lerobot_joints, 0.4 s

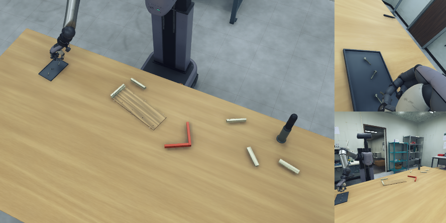R joints 126 40 8 86 77 35 -62, 566 -401 35, 16 10 -98, 46 -89 -2, 0, tips 15 32 91, 16 43 92, 5 37 59, -8 34 53. Torso joints 685. Base. Camera 1472 723 1552, -48 -23 -85, -42 91 -1
{"j1.pos": 126.3, "j2.pos": 40.4, "j3.pos": 8.3, "j4.pos": 86.3, "j5.pos": 76.7, "j6.pos": 35.2, "j7.pos": -62.0, "grip.pos": 0, "thumb_x.pos": 14.9, "thumb_y.pos": 32.4, "thumb_z.pos": 90.8, "index_x.pos": 15.9, "index_y.pos": 43.3, "index_z.pos": 91.8, "middle_x.pos": 5.2, "middle_y.pos": 36.6, "middle_z.pos": 59.3, "ring_x.pos": -8.4, "ring_y.pos": 33.7, "ring_z.pos": 52.9, "t1.pos": 684.6, "forward.pos": 0.0, "left.pos": 0.0, "turn_left.pos": 0.0}

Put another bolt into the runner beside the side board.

{"j1.pos": 131.6, "j2.pos": 35.5, "j3.pos": 9.7, "j4.pos": 94.8, "j5.pos": 80.8, "j6.pos": 34.3, "j7.pos": -86.1, "grip.pos": 0, "thumb_x.pos": 14.3, "thumb_y.pos": 33.7, "thumb_z.pos": 89.7, "index_x.pos": 15.8, "index_y.pos": 40.8, "index_z.pos": 90.1, "middle_x.pos": 5.1, "middle_y.pos": 36.6, "middle_z.pos": 59.2, "ring_x.pos": -8.4, "ring_y.pos": 33.7, "ring_z.pos": 53.6, "t1.pos": 684.6, "forward.pos": 0.0, "left.pos": 0.1, "turn_left.pos": 0.0}
